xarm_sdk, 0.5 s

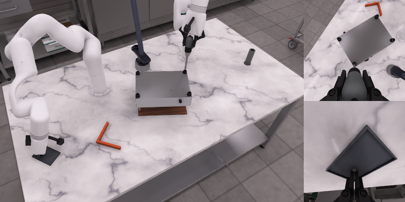R 346 -750 31, -8 -34 -94, 97 -22 0, 2. L 330 101 363, 17 -29 -94, -85 -52 1, 36. Camera 1110 -552 1049, -58 33 -75, 49 87 0
right.set_servo_cartesian([345.8, -750.1, 31.3, 179.9, 20.2, 77.0])
right.set_gripper_position(16)
left.set_servo_cartesian([330.2, 101.5, 362.6, 179.4, -19.8, -58.4])
left.set_gripper_position(344)

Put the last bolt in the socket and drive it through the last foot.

right.set_servo_cartesian([349.2, -731.9, 57.3, 180.0, 16.2, 78.4])
right.set_gripper_position(0)
left.set_servo_cartesian([338.1, 85.2, 373.4, 179.4, -19.8, -52.7])
left.set_gripper_position(0)
